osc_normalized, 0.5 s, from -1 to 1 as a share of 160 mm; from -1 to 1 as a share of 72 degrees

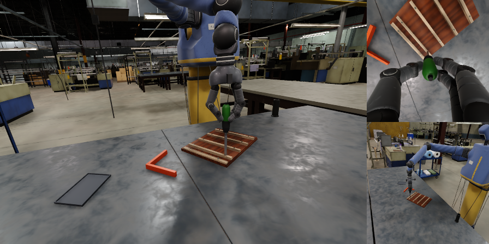R 872 -368 187, -1 3 -100, 23 97 3, 16, tips 0 -20 176, 15 21 178, -15 14 177. Base. Camera 1408 -690 374, -91 27 -31, 30 95 -6

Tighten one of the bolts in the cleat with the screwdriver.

[-0.001, 0.001, 0.030, -0.004, 0.001, -0.021, 0.99, 0.000, 0.000, 0.000, 0.000, 0.000, 0.000, 0.000, 0.000, 0.000, 0.000, 0.000, 0.000]
